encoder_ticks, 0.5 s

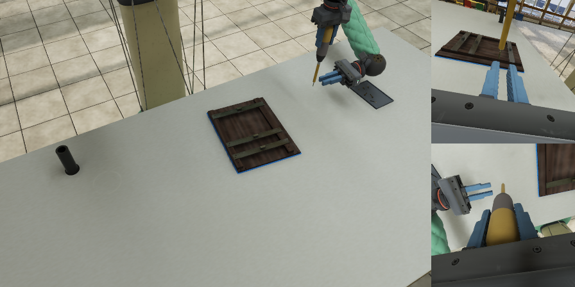R joints 87 -4 -100 79 -91 80 -89, 711 327 304, 0 0 -100, -13 -99 0, 35. L joints 31 51 -49 72 145 -85 71, 712 375 123, -17 -98 -10, -99 17 1, 13. Torso joints 847. Base. Camera 1433 -460 966, -58 30 -76, 47 88 -1
3043,1998,915,2944,1011,2957,1033,35,2397,2625,1494,2863,3700,1075,2861,13,847,0,0,2048

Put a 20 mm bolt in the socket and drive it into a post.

3043,2080,913,2945,1013,2951,954,25,2507,2711,1400,2892,3485,1128,3028,8,847,0,0,2048
